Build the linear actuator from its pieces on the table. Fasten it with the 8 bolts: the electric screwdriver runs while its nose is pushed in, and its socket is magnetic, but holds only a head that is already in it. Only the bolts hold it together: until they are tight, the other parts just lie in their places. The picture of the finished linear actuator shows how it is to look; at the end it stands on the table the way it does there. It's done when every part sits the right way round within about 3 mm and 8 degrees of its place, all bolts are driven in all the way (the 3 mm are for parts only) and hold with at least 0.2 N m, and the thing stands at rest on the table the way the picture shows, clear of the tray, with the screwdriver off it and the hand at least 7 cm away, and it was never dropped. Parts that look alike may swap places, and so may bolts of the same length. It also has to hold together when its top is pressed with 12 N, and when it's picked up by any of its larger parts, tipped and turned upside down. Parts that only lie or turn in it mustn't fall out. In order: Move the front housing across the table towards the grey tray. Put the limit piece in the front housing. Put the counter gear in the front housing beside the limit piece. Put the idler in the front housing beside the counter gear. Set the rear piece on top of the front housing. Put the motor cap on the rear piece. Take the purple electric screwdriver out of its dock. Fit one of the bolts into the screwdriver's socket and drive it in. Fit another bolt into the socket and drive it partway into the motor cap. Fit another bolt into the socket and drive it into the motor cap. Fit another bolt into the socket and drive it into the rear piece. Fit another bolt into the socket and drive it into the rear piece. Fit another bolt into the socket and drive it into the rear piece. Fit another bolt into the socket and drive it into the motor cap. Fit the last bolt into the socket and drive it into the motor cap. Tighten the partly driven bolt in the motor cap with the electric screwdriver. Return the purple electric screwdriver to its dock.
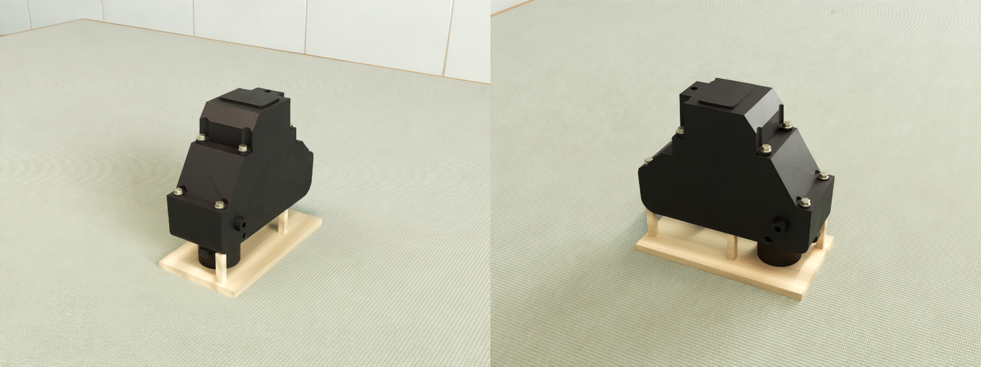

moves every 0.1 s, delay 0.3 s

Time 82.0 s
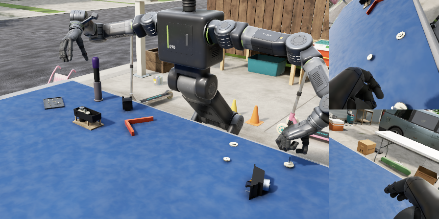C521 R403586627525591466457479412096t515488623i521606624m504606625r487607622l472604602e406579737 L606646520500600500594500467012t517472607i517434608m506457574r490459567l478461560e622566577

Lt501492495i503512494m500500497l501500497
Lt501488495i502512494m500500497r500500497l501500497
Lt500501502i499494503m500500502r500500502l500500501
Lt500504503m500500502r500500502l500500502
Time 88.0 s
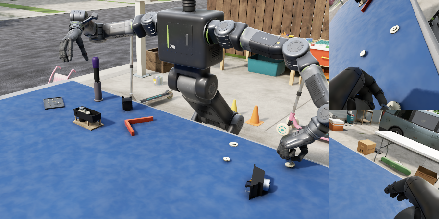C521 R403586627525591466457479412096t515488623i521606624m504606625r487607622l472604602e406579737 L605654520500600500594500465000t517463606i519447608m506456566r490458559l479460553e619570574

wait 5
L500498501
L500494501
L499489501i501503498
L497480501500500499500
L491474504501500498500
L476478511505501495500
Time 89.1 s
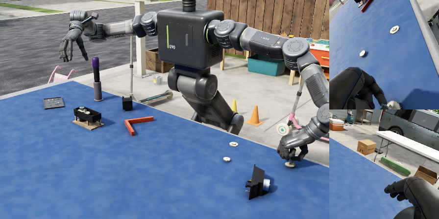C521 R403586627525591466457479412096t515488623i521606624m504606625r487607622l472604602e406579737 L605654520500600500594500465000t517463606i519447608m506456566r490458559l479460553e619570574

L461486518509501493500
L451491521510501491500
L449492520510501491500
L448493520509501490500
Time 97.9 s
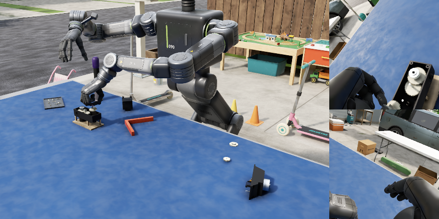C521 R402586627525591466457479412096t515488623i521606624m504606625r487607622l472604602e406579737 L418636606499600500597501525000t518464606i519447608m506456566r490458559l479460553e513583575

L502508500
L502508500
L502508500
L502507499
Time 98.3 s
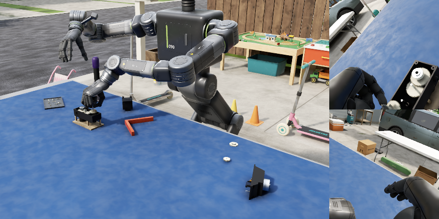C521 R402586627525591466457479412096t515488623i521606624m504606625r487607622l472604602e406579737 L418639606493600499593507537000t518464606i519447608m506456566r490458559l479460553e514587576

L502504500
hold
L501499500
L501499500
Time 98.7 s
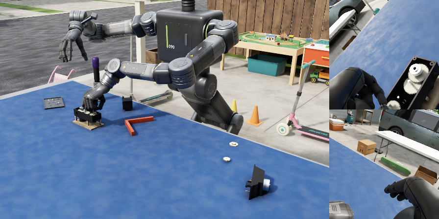C521 R402586627525591466457479412096t515488623i521606624m504606625r487607622l472604602e406579737 L418642606493600498592507537000t518464606i519447608m506456566r490458559l479460553e514589576

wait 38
L502499501
L502500501
L502501501
L501501500
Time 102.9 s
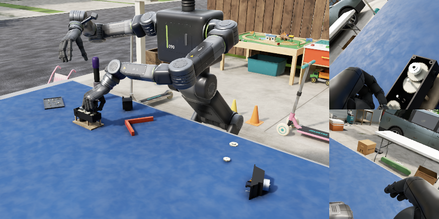C521 R402586627525591466457479412096t515488623i521606624m504606625r487607622l472604602e406579737 L418643606493600498593507537000t518464606i519447608m506456566r490458559l479460553e514589577

L501501500e499498500
L501502500
L501502500
hold
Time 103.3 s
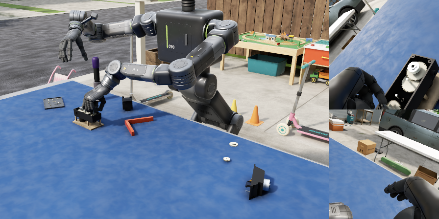C521 R402586627525591466457479412096t515488623i521606624m504606625r487607622l472604602e406579737 L419644606493600498593507537000t518464606i519447608m506456566r490458559l479460553e514590577

L501500500
hold
hold
hold
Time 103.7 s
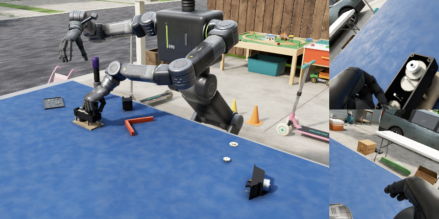C521 R402586627525591466457479412096t515488623i521606624m504606625r487607622l472604602e406579737 L419645606493600498593507537000t518464606i519447608m506456566r490458559l479460553e514590577

hold
L502499500
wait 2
L501499500t500499500i500501500
Lt500501500i500499500
hold
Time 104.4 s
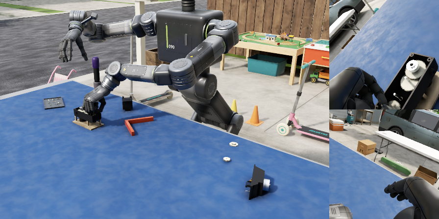C521 R402586627525591466457479412096t515488623i521606624m504606625r487607622l472604602e406579737 L419645606493600498593507537000t518464606i519447608m506456566r490458559l479460553e514590577

Lt500502500i500498500
Lt500503501i500498500
Lt500504500i500496500
Lt500502500i499495500m500500503r500500502l500500502
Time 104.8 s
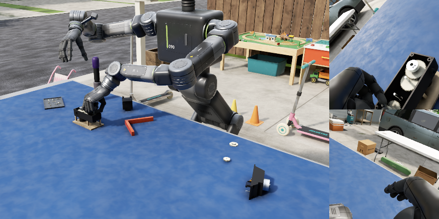C521 R402586627525591466457479412096t515488623i521606624m504606625r487607622l472604602e406579737 L419645606493600498593507537000t518465606i519446608m506456566r490458559l479460553e514590577

Lm500501505r500500503l500501504
Lt500499500m500500505r500499503
Lm500500504r500500502l501501503
L501495500m500500503r500500502l500500502
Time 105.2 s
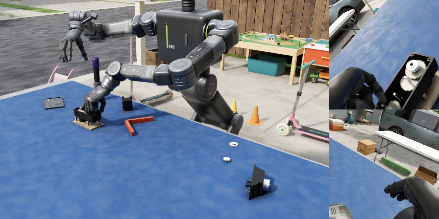C521 R402586627525591466457479412096t515488623i521606624m504606625r487607622l472604602e406579737 L419645606493600498593507537004t518468606i519442608m506456567r490458560l478460554e514590577

L501491501l500500502
L501484501r500500502
L501478501r500501501
L501477500
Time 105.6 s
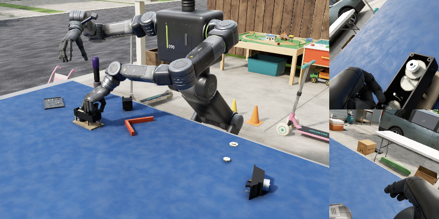C521 R402586627525591466457479412096t515488623i521606624m504606625r487607622l472604602e406579737 L419645606493600498593507537004t518467607i518439608m506456573r490458563l479461558e514590577

L502482499r500501501
L502491500
L502496500
hold
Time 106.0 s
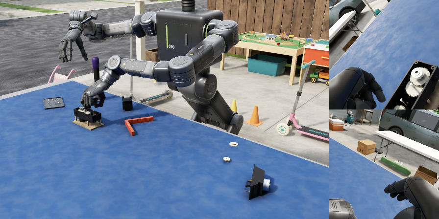C521 R402586627525591466457479412096t515488623i521606624m504606625r487607622l472604602e406579737 L418638606493600498593507537004t518467606i518439608m506457574r490459565l478461559e513587576

hold
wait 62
B493503500
B481507499
B466512499
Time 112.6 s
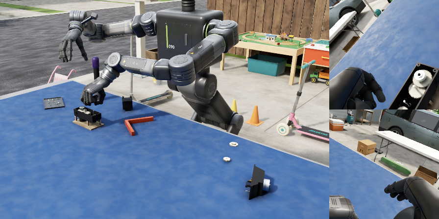C521 R402586627525591466457479412096t515488623i521606624m504606625r487607622l472604602e406579737 L419636606493600498593507537004t518467606i518439608m506457574r490459566l478461559e514586575

B455517499
L504496502 B447520499
B446520498
B449519498
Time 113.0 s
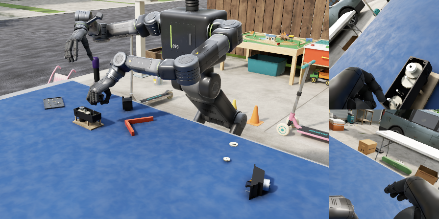C521 R410587632525591466457480412096t515488623i521606624m504606625r487607622l472604602e413578741 L427636611494600498593506537004t518467606i518439608m506456574r490459566l478461559e520586579

B459516499
B470512499
L498501498501500500500 B485506500
hold
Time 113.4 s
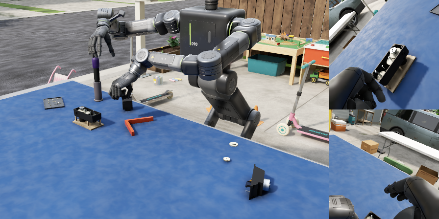C521 R433586644524591466456479413096t515488623i521606624m504606625r487607622l472604602e434579752 L449635623493600498593507537004t518467606i518439608m506456574r490459566l478461559e541586590

hold
hold
hold
hold
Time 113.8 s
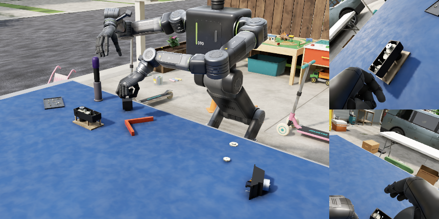C521 R437586647525591466456479413096t515488623i521606624m504606625r487607622l472604602e442579756 L454635626493600499593507537004t518467606i518439608m506456574r490459566l478461559e548586594

hold
hold
hold
hold
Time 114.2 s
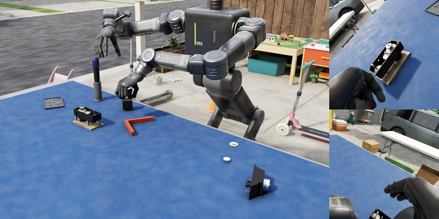C521 R437586646525591466456479413096t515488623i521606624m504606625r487607622l472604602e441579756 L454635625493600499593507537004t518467606i518439608m506456574r490459566l478461559e548586594

hold
hold
hold
hold
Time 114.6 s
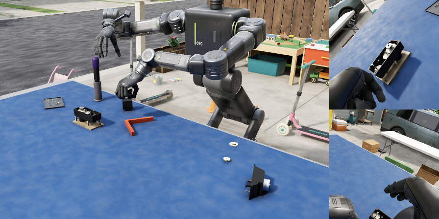C521 R437587646525591466456479413096t515488623i521606624m504606625r487607622l472604602e441579756 L453636625493600499593507537004t518467606i518439608m506456574r490459566l478461559e548586594

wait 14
L502499499t500503500i499497500
L505499498t499508501i498491500
L511499495t498513500i498486499
L519499490t499511500
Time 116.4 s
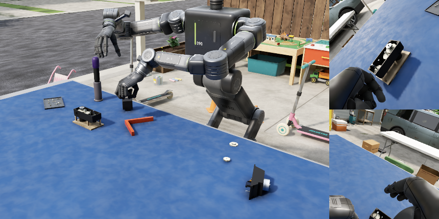C521 R437586646525591466456479413096t515488623i521606624m504606625r487607622l472604602e441579756 L453635625493600499593507537004t518467606i518439608m506456574r490459566l478461559e548586594

L527500485t499507500
L537502479500501499500t500503500i500498500
L544503476e540498476
L548502475501501499500
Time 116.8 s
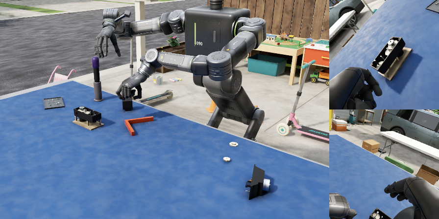C521 R437586646525591466456479413096t515488623i521606624m504606625r487607622l472604602e441579756 L458635623493600499593507537024t516480607i516426607m506456574r490459566l478461559e551586591

L549501475501501499500
L549502475
L547501475500501499500e549493484
L548501474500501498500
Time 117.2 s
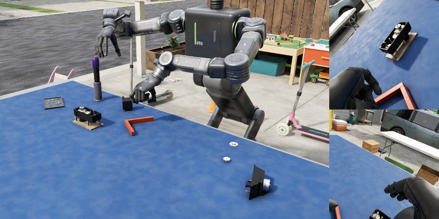C521 R437586646525591466456479413096t515488623i521606624m504606625r487607622l472604602e441578756 L475637613494600499593506536026t516482607i516425607m506456574r490459566l478461559e567586582

L549501473
L550501472
L549501473500501499500
L548500474e554485501
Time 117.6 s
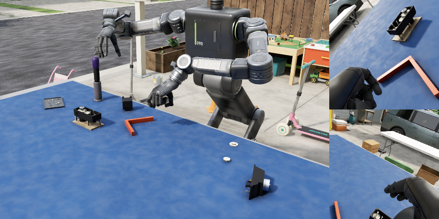C521 R437586646525591466456479413096t515488623i521606624m504606625r487607622l472604602e441579756 L494638603495600499594505535026t516482607i516425607m506456574r490459566l478461559e587584575

L547500474501501499500
L547500473501501499500
L548502473
L548501473500501499500
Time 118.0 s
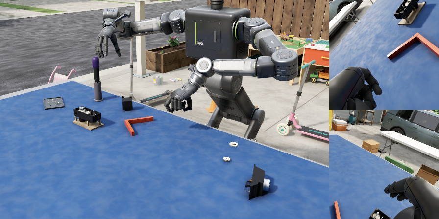C521 R437586646525591466456479413096t515488623i521606624m504606625r487607622l472604602e441578756 L513638592496600499594504534026t516482607i516425607m506456574r490459566l478461559e610581574

L548501473500501499500
L546501473500501499500
L546502473500501499500
L546502474500501499500
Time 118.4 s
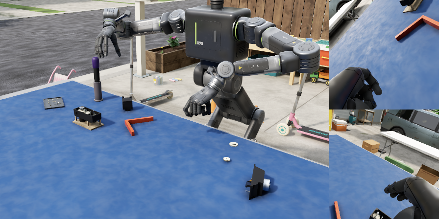C521 R437586646525591466456479413096t515488623i521606624m504606625r487607622l472604602e442578756 L532639581497600500595503533026t516482607i516425607m506456574r490459566l478461559e631574578

L547504475501501498500
L546507475
L542511477500501499500
L529519485
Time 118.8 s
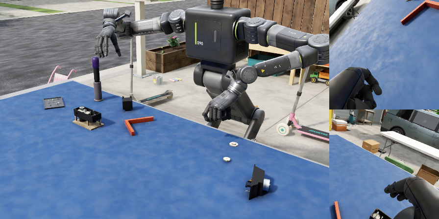C521 R437586646525591466456479413096t515488623i521606624m504606625r487607622l472604602e442578756 L551640570498600500595502531026t516482607i516425607m506456574r490459566l478461559e647569587

L514525493
L504522498
L500514499
L499506501
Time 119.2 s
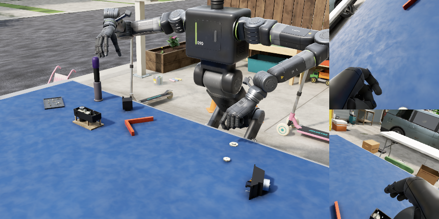C521 R438586646525591466456479413096t515488623i521606624m504606625r487607622l472604602e442578756 L565645562499600500595500530026t516482607i516425607m506456574r490459566l478461559e655565593

hold
hold
L500499500
hold
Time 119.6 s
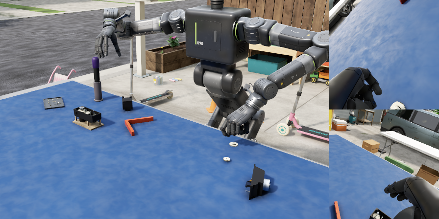C521 R437586646525591466456479413096t515488623i521606624m504606625r487607622l472604602e442578756 L565651562500600500595500530026t516482607i516425607m506456574r490459566l478461559e654567592

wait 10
Rm500499500
Ri498500500m500488501r500494501l500499501
Ri496500500m500457488r500467498l502482507
Ri495500500m501442464r502439474l505451500
Rm502457455r502446453l507438474
Ri498500500m502481466r504471452l505458454
Rm501496486r502495473l503487461
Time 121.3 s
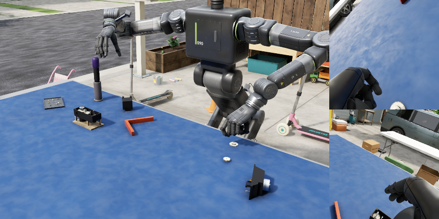C521 R437586646525591466456479413094t515488623i519606624m504588624r487595623l472599605e442578756 L565651562500600500595500530026t516482607i516425607m506456574r490459566l478461559e654567592

Rm500498493r500499492l501500483
Rm500500495r500500495l501500494
Rm500500497l501500497
Rr500500498l500500498
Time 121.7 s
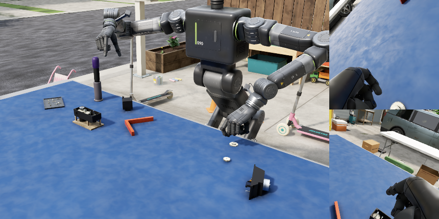C521 R437586646525591466456479413072t515488623i515605624m506544579r490540571l478539566e442578756 L565651562500600500595500530026t516482607i516425607m506456574r490459566l478461559e654567592

Rr500500499l500500499 L500501500500498500500
L500502500500495500500
L500504501500490500500
L500506502500485500500
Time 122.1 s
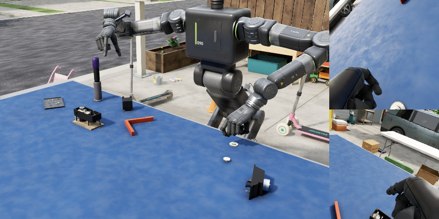C521 R437586646525591466456479413072t515488623i515606624m506544574r490540567l479539560e442578756 L565651562500600500595500530026t516482607i516425607m506456574r490459566l478461559e654567592

L500509502500482500500
L500510502500480500500
L500511502500481500500
L499511501500482500500
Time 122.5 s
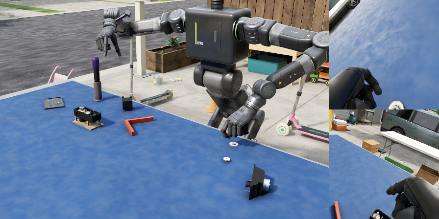C521 R437586646525591466456479413072t515488623i515606624m506543575r490540566l479539560e442578756 L565653562500600500591500542026t516482607i516425607m506456574r490459566l478461559e654567592

L499511500500487500500
L500510500
L501507500
hold
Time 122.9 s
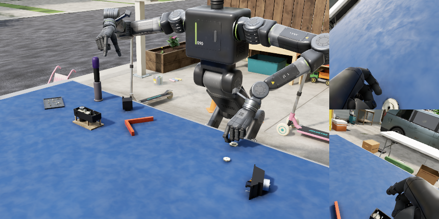C521 R437586646525591466456479413072t515488623i515606624m506543575r490540566l479539560e442578756 L566657563500600500577500564026t516482607i516425607m506456574r490459566l478461559e652570591

L500500501
hold
hold
hold
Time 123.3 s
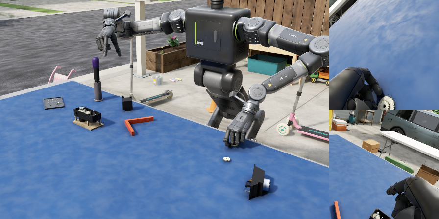C521 R437586646525591466456479413072t515488623i515606624m506543575r490540566l479539560e442578756 L566660563500600500573500568026t516482607i516425607m506456574r490459566l478461559e651571590

L500500500
hold
L500501500
Lt500499499i500501500
L500501500t500498500
Lt500498500i500502500m500500498r500500498l501500498
